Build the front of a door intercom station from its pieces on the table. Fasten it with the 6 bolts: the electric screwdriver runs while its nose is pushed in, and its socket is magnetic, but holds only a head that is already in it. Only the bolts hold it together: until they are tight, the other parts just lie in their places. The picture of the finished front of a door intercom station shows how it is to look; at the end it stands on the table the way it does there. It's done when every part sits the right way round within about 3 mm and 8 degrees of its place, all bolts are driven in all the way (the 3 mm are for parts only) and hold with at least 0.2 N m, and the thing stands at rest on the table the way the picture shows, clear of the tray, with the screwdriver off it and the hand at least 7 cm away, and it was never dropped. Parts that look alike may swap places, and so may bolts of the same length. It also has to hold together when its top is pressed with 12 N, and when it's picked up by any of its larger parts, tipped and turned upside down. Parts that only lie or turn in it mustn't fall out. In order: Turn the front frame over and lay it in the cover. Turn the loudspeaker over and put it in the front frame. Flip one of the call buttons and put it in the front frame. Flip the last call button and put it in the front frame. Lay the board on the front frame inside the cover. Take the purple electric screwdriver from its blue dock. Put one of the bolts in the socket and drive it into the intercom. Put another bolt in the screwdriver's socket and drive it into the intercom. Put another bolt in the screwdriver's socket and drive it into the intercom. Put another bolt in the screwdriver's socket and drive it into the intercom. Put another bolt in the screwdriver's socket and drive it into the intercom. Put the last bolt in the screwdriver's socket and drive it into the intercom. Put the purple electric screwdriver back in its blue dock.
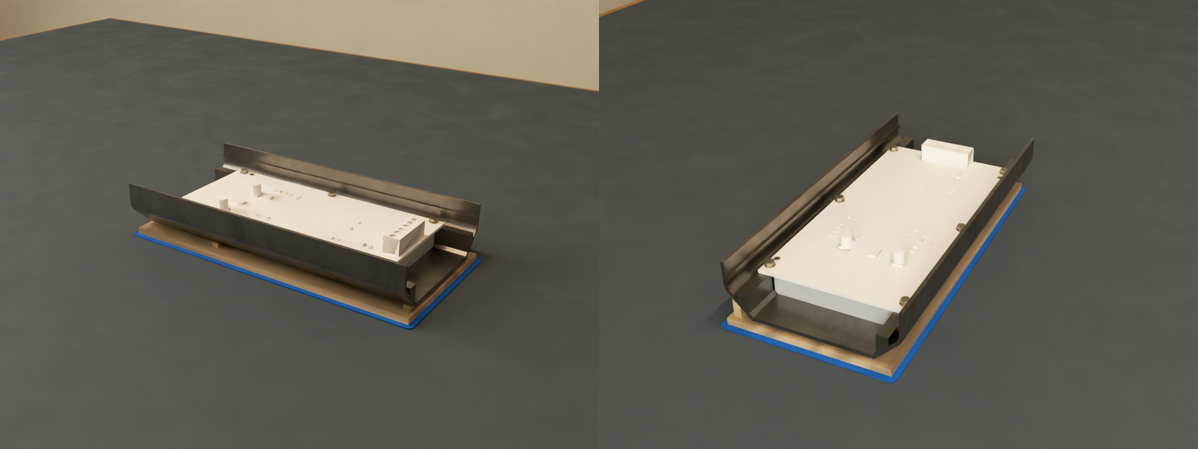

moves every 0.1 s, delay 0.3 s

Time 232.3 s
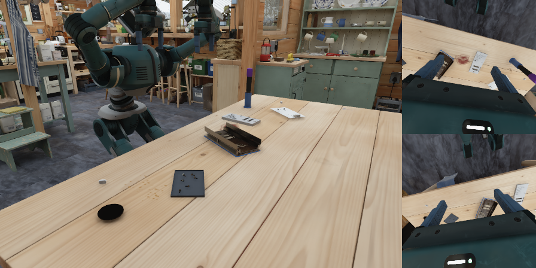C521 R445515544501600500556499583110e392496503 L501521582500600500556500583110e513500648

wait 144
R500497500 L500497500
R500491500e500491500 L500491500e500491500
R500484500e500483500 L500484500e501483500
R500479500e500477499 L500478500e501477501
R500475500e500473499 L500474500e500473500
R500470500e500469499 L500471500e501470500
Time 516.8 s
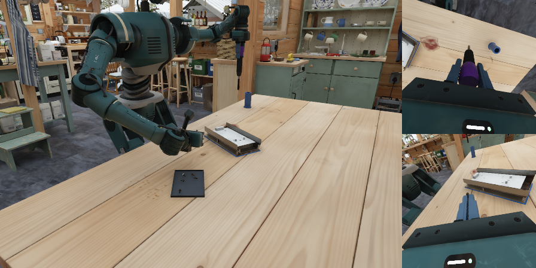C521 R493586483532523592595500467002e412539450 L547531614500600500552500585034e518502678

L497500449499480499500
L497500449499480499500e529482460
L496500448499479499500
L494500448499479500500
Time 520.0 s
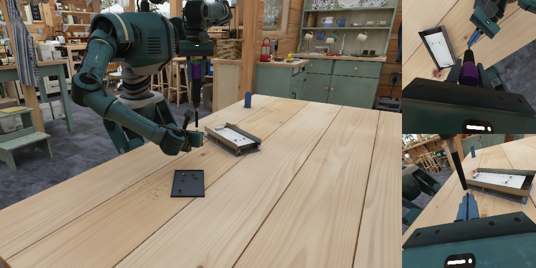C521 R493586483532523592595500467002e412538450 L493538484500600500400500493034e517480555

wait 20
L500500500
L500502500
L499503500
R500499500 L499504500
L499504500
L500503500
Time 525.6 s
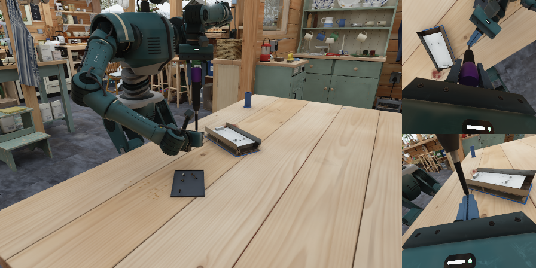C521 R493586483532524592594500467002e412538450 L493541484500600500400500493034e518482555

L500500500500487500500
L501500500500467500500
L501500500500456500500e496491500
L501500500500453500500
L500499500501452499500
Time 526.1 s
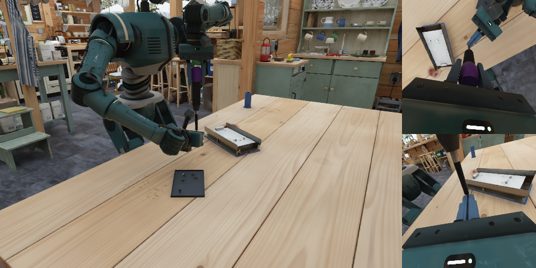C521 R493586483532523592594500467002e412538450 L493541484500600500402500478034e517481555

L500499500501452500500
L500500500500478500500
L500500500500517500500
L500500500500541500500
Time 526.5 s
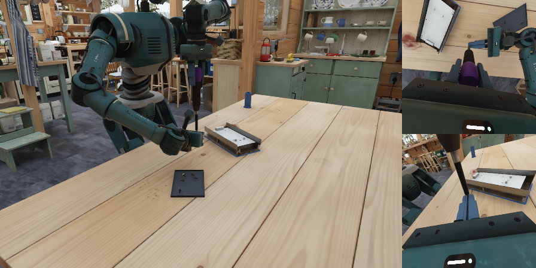C521 R493586483532523592595500467002e412538450 L493541484500600500441500419034e516478555

L499500500500547500500
L499500501499548500500
L499500501500548501500
L500500500500535501500
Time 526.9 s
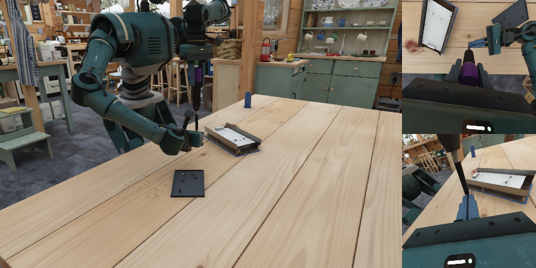C521 R493586483532523592594500467002e412538450 L494541484500600500422500438034e516479555

L500501500500516500500
hold
hold
hold
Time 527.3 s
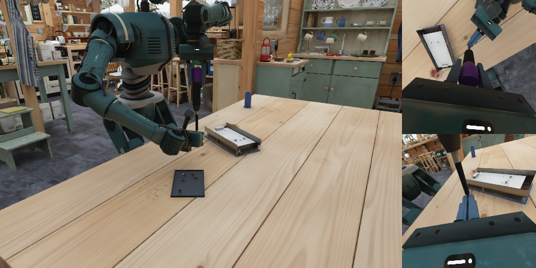C521 R493586483532524592595500467002e412538450 L493541484500600500400500492034e517481555

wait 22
L500500500
L499499500
L499499500500498500500
L500499500500482500500
L501500500500463500500
L500500500500454500500
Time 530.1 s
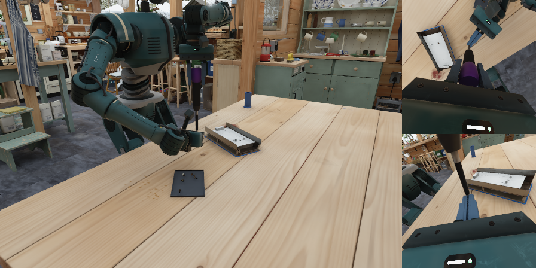C521 R493586483532524592595500467002e412538450 L493541484500600500400500493034e517481555

L500500500500452500500
L500500500500452500500
L500500500500456500500
L499500500500489500500
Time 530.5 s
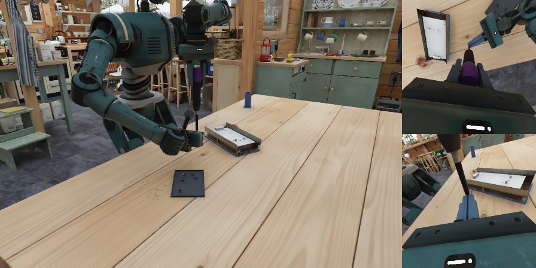C521 R493586483532524592595500467002e412538450 L493541484500600500414500449034e517480555

L499499500500526500500e501501500
L499500500500544501500
L500500500500548501500
L499500500500548501500
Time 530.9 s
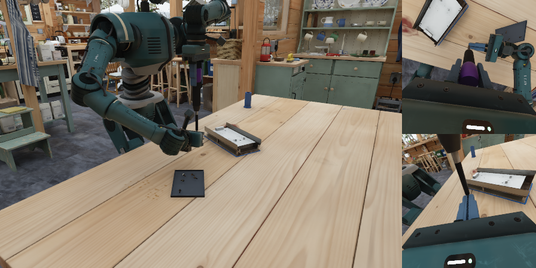C521 R493586483532524592595500467002e412538450 L493541484500600500449500414034e515478555

L499500500500546501500
L499500500500530501500
L500500500500511501500
hold
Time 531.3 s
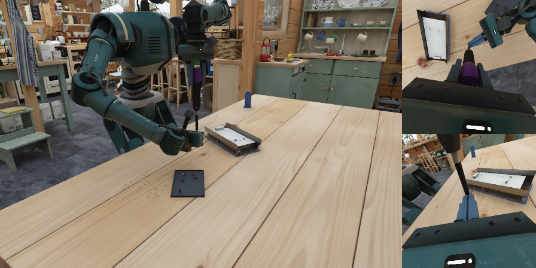C521 R493586483532524592595500467002e412538450 L493541484500600500406500466034e517480554

hold
hold
hold
hold
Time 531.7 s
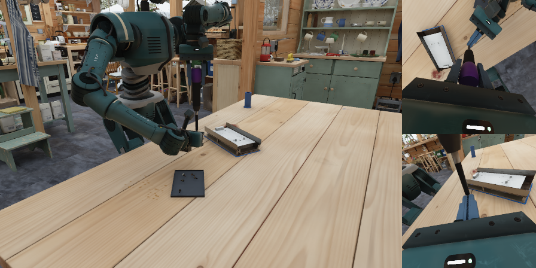C521 R493586483532524592595500467002e412538450 L493541483500600500400500492034e517482554

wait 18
L499499501
L500498501500495500500
L500498501500482500500
L500499500500471501500
L500499500500467501500
L500500500500472500500
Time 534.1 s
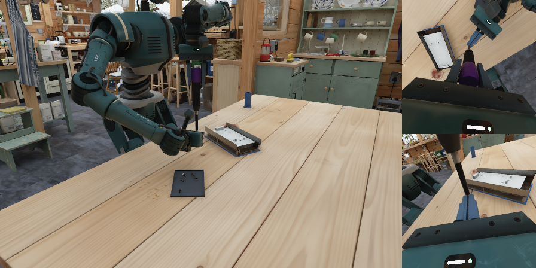C521 R493586483532523592595500467002e412538450 L493541484500600500401500489034e517481554

L499500500500485500500
L499500500
L500501500
L500501500500500501500
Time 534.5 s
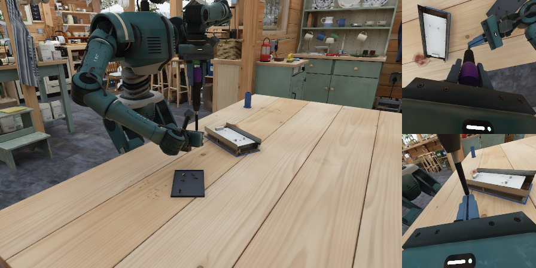C521 R493586483532523592595500467002e412538450 L493541484500600500415500448034e517480555

hold
hold
hold
hold
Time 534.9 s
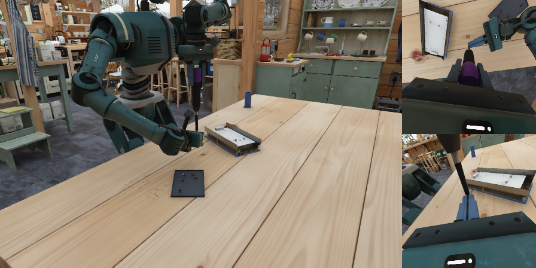C521 R493586483532524592595500467002e412538450 L493541484500600500417500445034e517480555

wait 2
L500499500
L500497500
L499495500500504500500
L499494500500509501500
L500494500500515501500
L500495500500521500500
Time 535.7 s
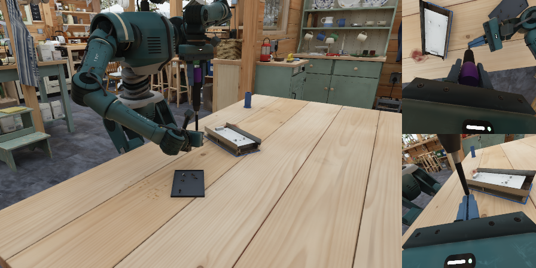C521 R493586483532523592595500467002e412538450 L493541484500600500417500445034e517480555

L500496500500524500500
L499497500500523500500
L500497500500517500500
L500498500500511500500
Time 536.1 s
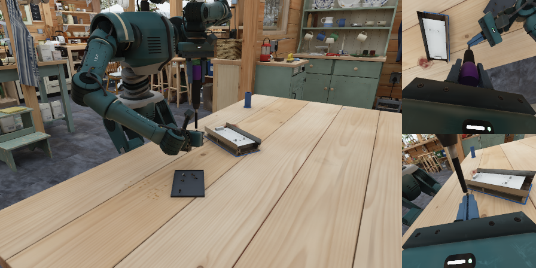C521 R493586483532523592594500467002e412538450 L493539484499600500406500465034e517480555

R500501500
hold
L500499500500500500500
hold
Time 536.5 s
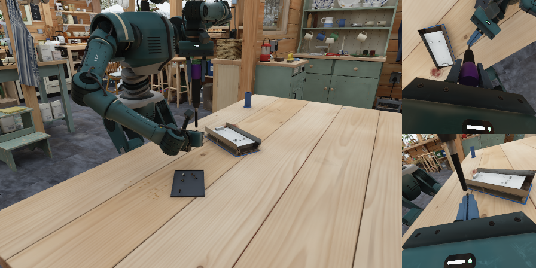C521 R493586483532523592594500467002e412538450 L493538484500600501400500491034e517481554

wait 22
L500500500
L501501500
L501503500
R500499500 L500504500
L500504500
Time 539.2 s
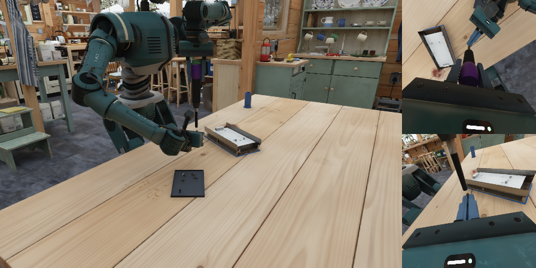C521 R493586483532523592595500467002e413538450 L493539484500600501400500492034e517481554

L500503500
L500502500
L500501500500498500500
L500500500500482500500
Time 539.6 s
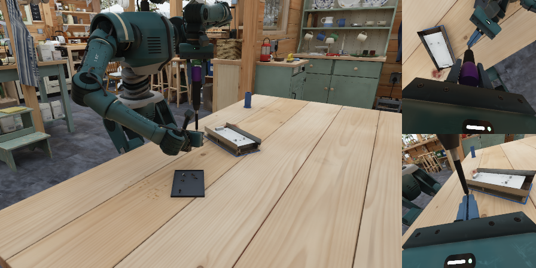C521 R493586483532523592595500467002e412538450 L493541483500600501400500492034e517482554

L500500500500463500500
L500500500500453499500e495491500
L500500500500452499500
L500500500500452500500
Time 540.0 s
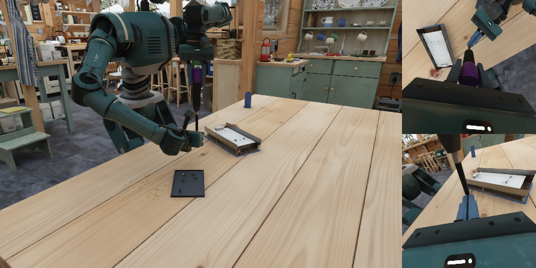C521 R493586483532524592595500467002e412538450 L493541483500600501402500481034e517482554

L500500501500456500500
L500500501500489500500
L499500500500527500500
L500500500500545501500
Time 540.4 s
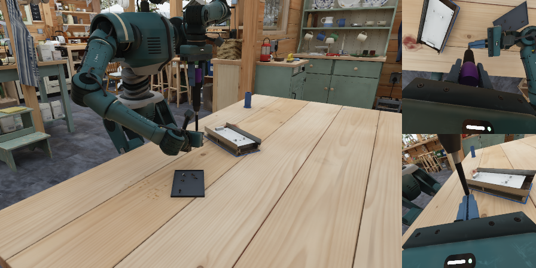C521 R493586483532524592595500467002e412538450 L494541483500600501439500420034e516478554

L500501500500548501500
L500501500500548501500
L499501500500546500500
L500501501500530500500
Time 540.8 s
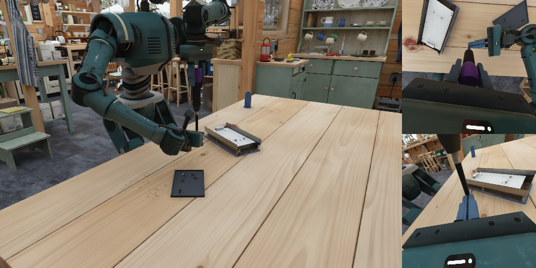C521 R493586483532524592595500467002e412538450 L493541483500600501424500435034e516479554

hold
hold
L500500500
hold
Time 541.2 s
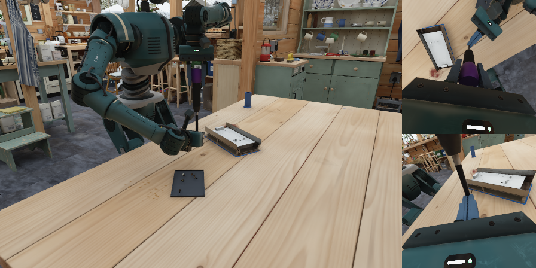C521 R493586483532524592595500467002e412538450 L493542483500600500400500491034e517482554

hold
hold
hold
hold
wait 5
